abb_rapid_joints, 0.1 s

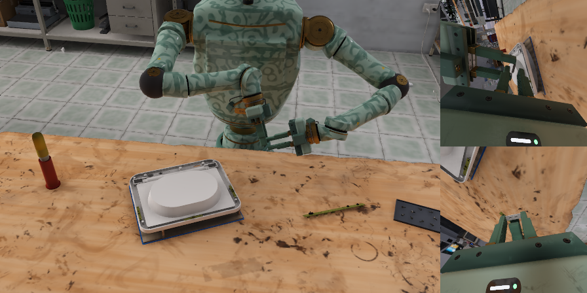R joints 89 8 -95 120 78 -97 -123, 387 87 152, 39 32 -86, -92 12 -37, 30. L joints 44 62 -58 118 138 -46 4, 392 108 148, 2 -94 -35, 38 33 -87, 17. Torso joints 281. Base. Camera 1470 75 937, -79 -10 -60, -12 99 0
T_ROB_R: MoveAbsJ [89.2,8.3,-94.9,119.9,78.5,-97.2,-122.6], vmax, fine, tool0;
T_ROB_R: g_MoveTo 29.7;
T_ROB_L: MoveAbsJ [43.6,62.0,-58.5,117.7,137.9,-46.4,4.3], vmax, fine, tool0;
T_ROB_L: g_MoveTo 17.0;
Set_torso [280.6];
Set_base [0.0,0.0,0.0];

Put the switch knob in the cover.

T_ROB_R: MoveAbsJ [89.3,10.9,-95.3,121.7,79.5,-97.6,-119.9], vmax, fine, tool0;
T_ROB_R: g_MoveTo 26.7;
T_ROB_L: MoveAbsJ [44.4,64.7,-57.0,116.7,141.1,-51.4,3.4], vmax, fine, tool0;
Set_base [0.0,0.1,0.0];
